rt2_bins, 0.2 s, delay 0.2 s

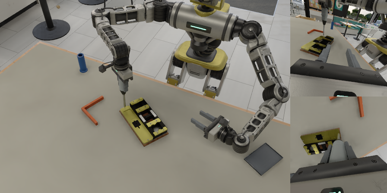R 440 -226 938, 0 0 -100, -50 -87 0, 38. L 431 141 903, -34 -93 -12, -94 34 0, 50. Base. Camera 1163 249 1799, -61 -30 -74, -45 89 0

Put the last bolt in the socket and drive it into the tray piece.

0 128 128 124 128 128 128 191 128 128 128 128 128 128 139 128 128 128
